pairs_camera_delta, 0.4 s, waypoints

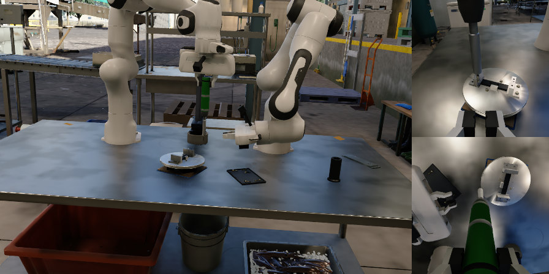R 0 -192 1451, -5 96 27, -94 -13 30, 30. L 75 -6 1504, -99 7 9, 7 -22 97, 9. Camera 1309, 4 -96 -27

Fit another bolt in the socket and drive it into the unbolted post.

R: position x=-91 y=+31 z=+4 rotation rx=+0.2 ry=+0.1 rz=+0.1 grip=-30 | L: position x=+32 y=+17 z=-8 rotation rx=-28.3 ry=+8.4 rz=-11.2 grip=+1
